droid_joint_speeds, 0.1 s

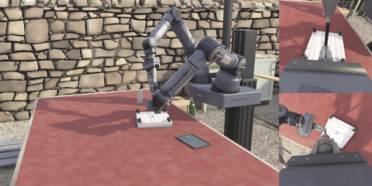R joints -29 42 -3 90 3 44 6, 487 62 241, 7 38 -92, 31 -89 -34, 36. L joints 28 62 16 80 22 63 50, 499 132 96, -15 -85 -51, -98 17 -1, 2. Torso joints 546. Base. Camera 980 1454 531, -28 -93 -24, -96 29 -2

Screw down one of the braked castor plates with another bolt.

[0.00, 0.00, 0.00, 0.00, 0.00, 0.00, 0.00, 1.00, 0.00, 0.02, 0.00, -0.02, 0.00, 0.01, 0.00, 0.86, 0.000, 0.000, 0.000, 0.00]
